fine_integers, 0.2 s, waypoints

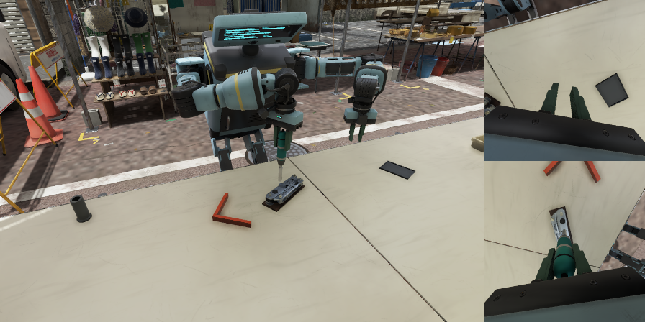R 543 -45 978, 0 -1 -100, -87 -49 0, 31. L 454 335 890, 0 0 -100, 43 90 0, 24. Base. Camera 1265 -419 1413, -81 26 -52, 32 95 -3
54340,-4514,97804,27050,-15860,50,3090,45362,33468,88996,6926,30624,17,2393,0,0,0

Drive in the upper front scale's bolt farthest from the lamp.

52197,-425,98184,27077,-15882,-59,50,45398,33447,89244,6916,30592,14,2393,10,-17,-1
